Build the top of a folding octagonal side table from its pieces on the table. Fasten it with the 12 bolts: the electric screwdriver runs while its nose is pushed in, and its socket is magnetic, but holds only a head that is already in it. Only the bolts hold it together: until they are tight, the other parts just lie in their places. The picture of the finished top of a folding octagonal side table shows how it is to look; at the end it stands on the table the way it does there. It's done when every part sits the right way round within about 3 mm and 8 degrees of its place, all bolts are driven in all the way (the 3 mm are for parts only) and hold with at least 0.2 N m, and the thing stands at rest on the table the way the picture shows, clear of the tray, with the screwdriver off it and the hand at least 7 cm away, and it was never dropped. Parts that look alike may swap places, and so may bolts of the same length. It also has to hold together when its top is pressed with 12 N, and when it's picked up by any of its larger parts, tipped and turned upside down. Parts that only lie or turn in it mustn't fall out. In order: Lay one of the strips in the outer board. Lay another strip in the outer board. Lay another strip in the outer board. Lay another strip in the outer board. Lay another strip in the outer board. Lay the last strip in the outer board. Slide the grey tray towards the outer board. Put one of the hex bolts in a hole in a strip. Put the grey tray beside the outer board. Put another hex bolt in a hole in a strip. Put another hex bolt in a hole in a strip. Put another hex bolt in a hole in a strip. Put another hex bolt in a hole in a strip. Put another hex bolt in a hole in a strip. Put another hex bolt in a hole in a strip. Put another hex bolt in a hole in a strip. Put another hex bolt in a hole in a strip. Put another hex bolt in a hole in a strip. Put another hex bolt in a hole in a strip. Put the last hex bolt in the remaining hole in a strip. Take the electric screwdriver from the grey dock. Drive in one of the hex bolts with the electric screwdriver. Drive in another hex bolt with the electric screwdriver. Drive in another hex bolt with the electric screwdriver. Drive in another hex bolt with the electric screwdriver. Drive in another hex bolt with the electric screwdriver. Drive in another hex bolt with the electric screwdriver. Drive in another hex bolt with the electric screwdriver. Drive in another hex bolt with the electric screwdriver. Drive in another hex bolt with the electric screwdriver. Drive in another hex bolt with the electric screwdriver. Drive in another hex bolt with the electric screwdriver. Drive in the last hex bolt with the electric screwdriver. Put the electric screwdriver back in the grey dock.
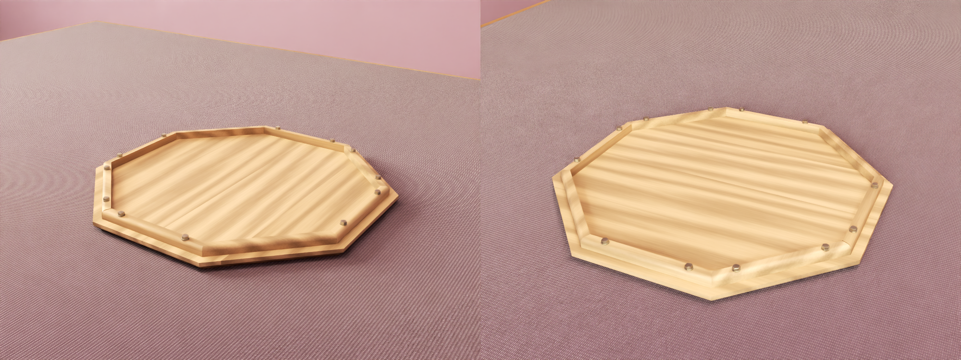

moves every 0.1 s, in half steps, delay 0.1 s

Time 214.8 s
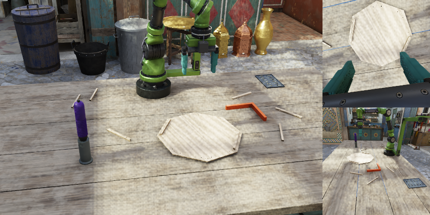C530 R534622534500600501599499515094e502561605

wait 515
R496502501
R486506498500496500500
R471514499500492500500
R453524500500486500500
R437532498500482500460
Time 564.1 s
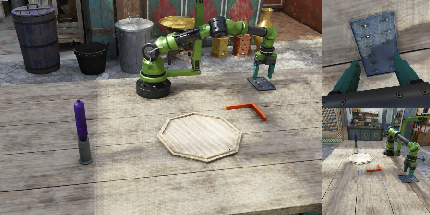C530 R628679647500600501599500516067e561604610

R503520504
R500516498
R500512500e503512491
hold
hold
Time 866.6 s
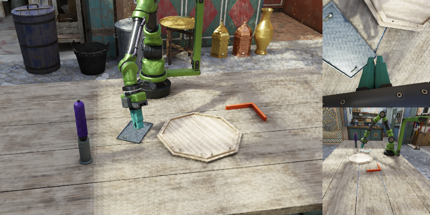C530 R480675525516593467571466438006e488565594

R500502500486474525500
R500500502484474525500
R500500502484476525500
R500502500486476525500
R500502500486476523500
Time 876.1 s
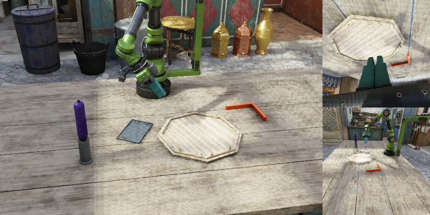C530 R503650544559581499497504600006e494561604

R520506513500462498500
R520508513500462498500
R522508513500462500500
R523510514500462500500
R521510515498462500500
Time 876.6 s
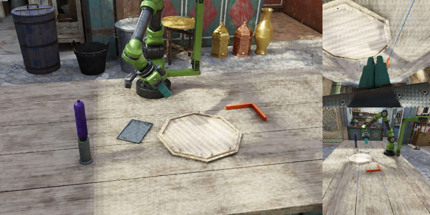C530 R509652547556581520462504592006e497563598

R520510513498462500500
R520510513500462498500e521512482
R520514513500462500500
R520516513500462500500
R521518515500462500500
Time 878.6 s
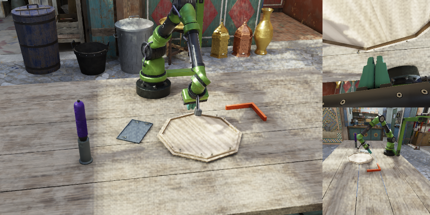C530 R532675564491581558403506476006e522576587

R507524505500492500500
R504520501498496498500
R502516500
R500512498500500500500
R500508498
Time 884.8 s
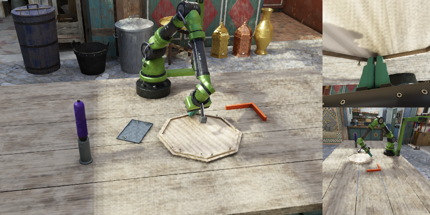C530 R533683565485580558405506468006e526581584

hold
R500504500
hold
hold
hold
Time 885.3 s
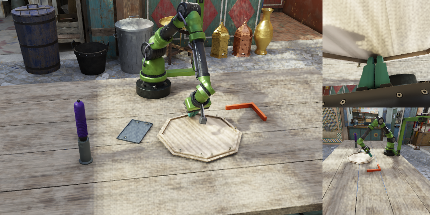C530 R533684565485580558405506468006e527581584

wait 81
R500500500500500500514
R500500500500500500505
hold
hold
R500496500
R500488500
R498478498
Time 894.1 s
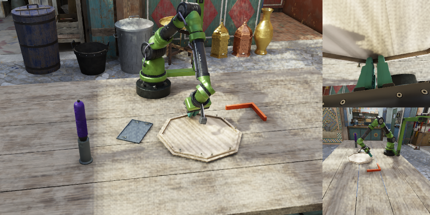C530 R533683565485580558405506468011e527581584

R493470497497504505500
R487468492493510507500
R479476485489516510500
R472486480488520514500
R468490477485524517500
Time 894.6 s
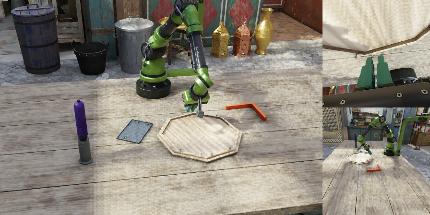C530 R530676564486582555403500475011e524576587

R465492473483528517505
R465494475483528519500
R466494477483528519500
R464494478481526519500
R464494476481526519497
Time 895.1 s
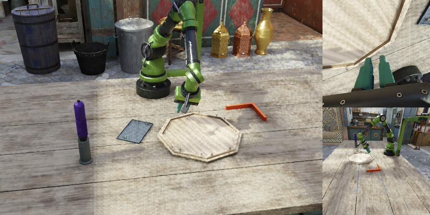C530 R521674557484587546402482501016e522574590

R464494478483526519500
R464494478483528517500
R466494477481528517507
R466496479481526519500
R466498479483526519500
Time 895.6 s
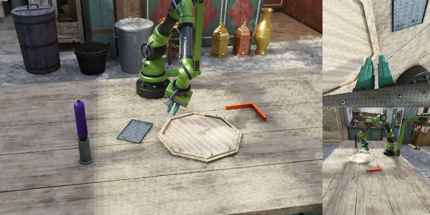C530 R511673551480591535410468531013e522572592

R464498480483528519500
R465498482483528517500
R463498482483526519500e519508505
R465498482481526519500e536516506
R466498481481526519500e541522505
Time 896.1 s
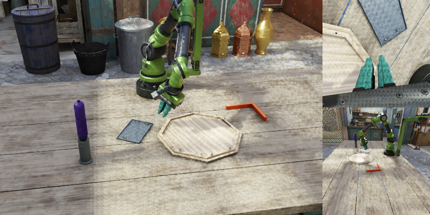C530 R501672545472592526428461558013e525573593

R467500483483528517500e543526501
R467502483483528517500
R465502482483526519500
R465502482483526519500
R467504483481528519500
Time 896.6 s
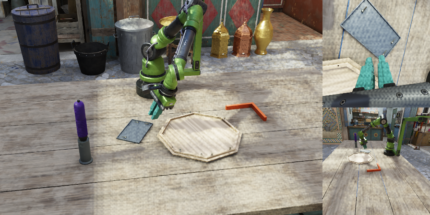C530 R492672540462590519453463580013e534580593

R467504485481528519500
R467504485483528519500
R467504485483526517500
R465506486483526517500
R465506487483526519500
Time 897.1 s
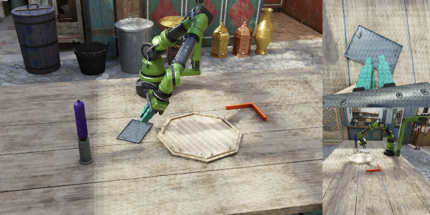C530 R483673536451586516481472594013e540587589

R467506487483528519500
R469508487481528519500
R469508485481528519500
R469508485483526519500
R469510487483526517500
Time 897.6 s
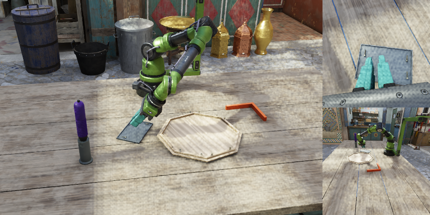C530 R474675532441579516511488599013e545598584

R470510489483526517500
R474510488485524517500
R478512489486520514500
R483516493489516510500
R487518496493510507500
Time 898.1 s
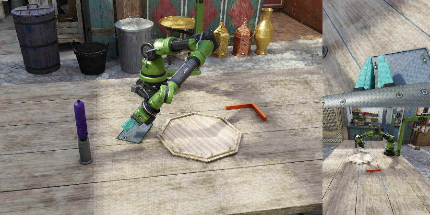C530 R466678529433572519534506594013e546610578

R493518497
R498518498498502502500
R500514500
R500510500
hold
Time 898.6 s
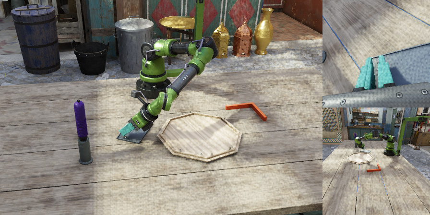C530 R464682528432570520538511592013e546615576

hold
hold
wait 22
Re491484497
Re479462495
Re470452493
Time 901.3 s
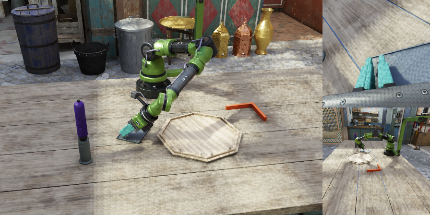C530 R464683528432570521538511592013e545614575

R500500500e466452493
Re464454494
Re462456492
Re463462494
hold
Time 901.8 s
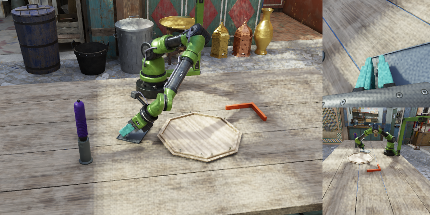C530 R464683528432570521539511592013e536601574

hold
hold
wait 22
R500504500
R502508500e506510497
R502508500e510516498
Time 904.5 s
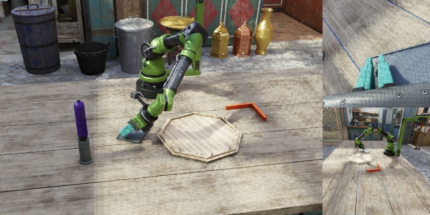C530 R464683528432570521539510592013e534599573

R500506498500502500500
R500508500e508514497
R500506500e510516500
R500504500
R500504498e508510501
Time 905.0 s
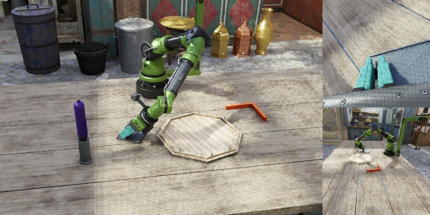C530 R464685528432570521540510591013e536603573

hold
hold
hold
R500502500500500498487
hold
hold
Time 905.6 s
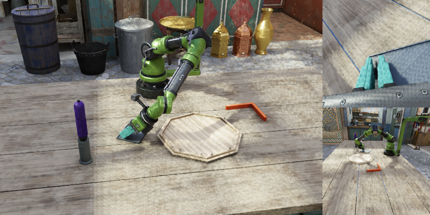C530 R464685528432570522540510591013e537604573

hold
hold
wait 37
R500500500
R500492500e505502503
R500480502
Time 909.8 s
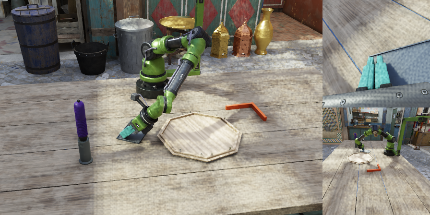C530 R464685528432571521540510591006e537603573

R505470503504496497500e512492514
R509466505507490495500e515488520
R513472508511486490500e514484522
R518480511514480486500e512482524
R523486514515476483500e514484526
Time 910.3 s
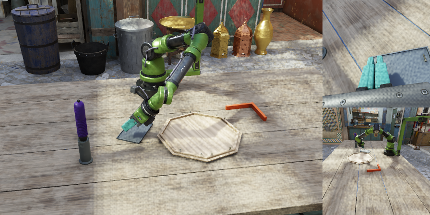C530 R467677529435573520532503595006e540601577

R527490514517474481500e514486526
R525492514519474481500e512486522
R525492514519474481500
R525494516517472481500e499474520
R525494516517472481500e501480520
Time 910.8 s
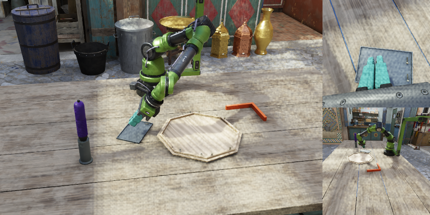C530 R474675533444581517506483598006e542596583

R525494516519474481500
R527494514519474481500
R527496514517472481500
R527496516517472481500
R525496516519474481500
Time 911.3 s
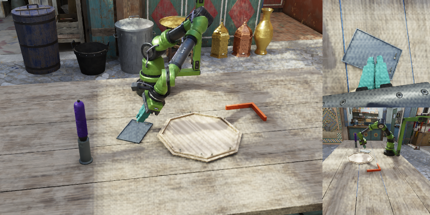C530 R481673537454587518476469592006e540588588

R525496516519474481500
R527496516517472481500
R529498515517472481500
R527498514519474481500
R526498512519474481500
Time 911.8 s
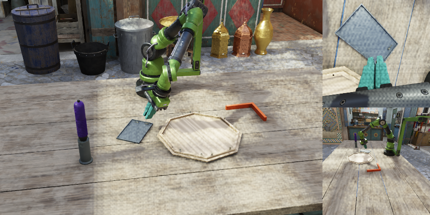C530 R488673542465591522448461576006e534581591

R527498514519474481500
R527500514517474481500
R525502514517472481500
R525502514519472481500
R527502516519474481500
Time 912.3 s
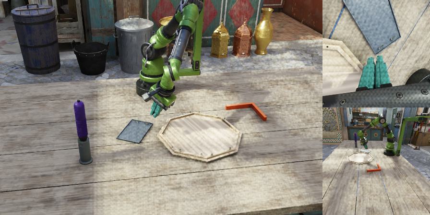C530 R495673546474592530424461552006e529578591

R527502516517474481500
R527502514517472481500
R527502514517472481500
R529504514519474481500
R529506514519474481500
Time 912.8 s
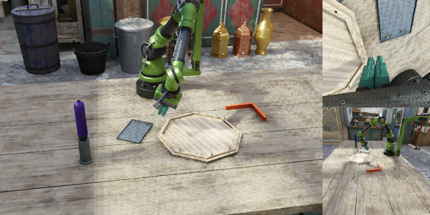C530 R503673550481590540408470524006e526577589

R529506514517474481500
R527506514517474481500
R527506516519472481500
R525506514517474483500
R525506514515476483500
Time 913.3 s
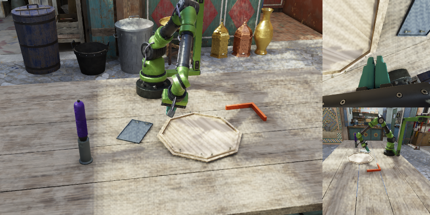C530 R510675554485585551401485495006e525578586

R522508513515478483500
R518510509512482488500
R511512506509488490500
R509514505505492493500
R504518501
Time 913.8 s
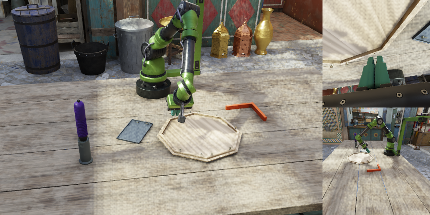C530 R515678556485580558403498477006e526581583

R502518500502498500500
R500514500
R500510500
hold
R500502500
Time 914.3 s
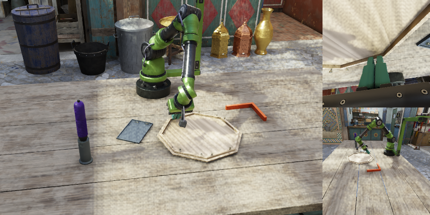C530 R515681556485580558403499476006e527584581

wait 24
R498502498
R498504500
R500504500
hold
hold
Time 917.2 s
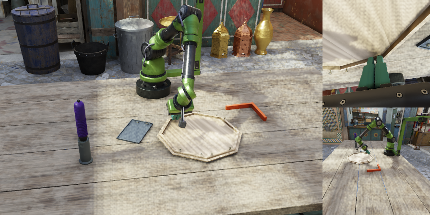C530 R515682556485580558403499476006e527584581

hold
R500502502
hold
hold
hold
R500502498
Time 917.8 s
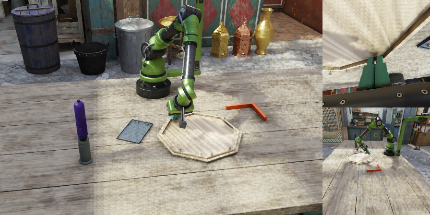C530 R515682557485580558403499476006e527584581

hold
R500502498
hold
R500502500
R500504500
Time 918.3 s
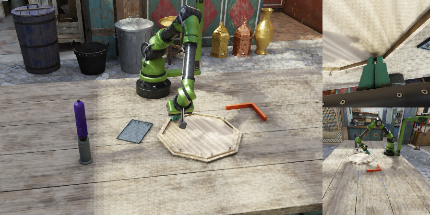C530 R515683556485580558403499476006e527585580

R498506500
hold
R498502500
hold
hold
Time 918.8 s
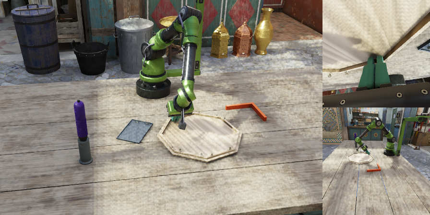C530 R515684556485580558403499476006e528585580

hold
hold
hold
hold
hold
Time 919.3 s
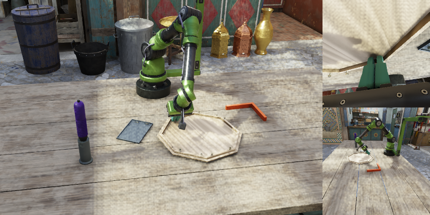C530 R515684556485580558403499476006e528585580

hold
hold
hold
hold
hold
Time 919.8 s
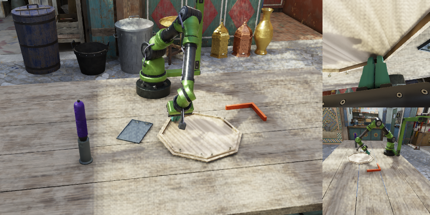C530 R515684556485580558403499476006e528585580

hold
hold
hold
hold
hold
hold
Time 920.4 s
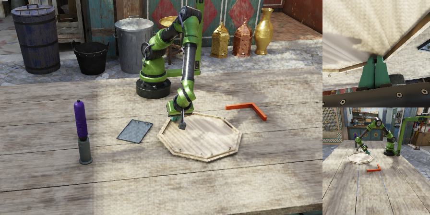C530 R515684556485580558403499476006e528585580

hold
hold
hold
hold
hold
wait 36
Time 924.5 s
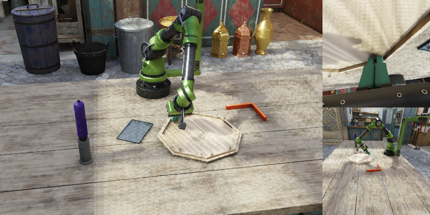C530 R515684556485580558403499476006e528585580

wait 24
R500500500500500500514
R500500500500500500505
hold
hold
hold
R498492500
